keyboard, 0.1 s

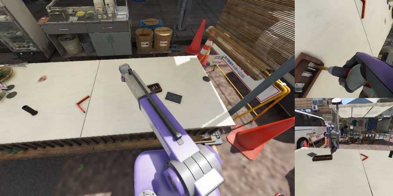R -154 754 742, 50 74 45, -85 51 12, 9, tips 12 34 121, 21 64 123, 5 53 122, -12 53 119, -28 55 107. Base. Head -5 54. Camera 1653, 0 81 59, 100 0 0

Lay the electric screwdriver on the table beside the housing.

> r2 x9
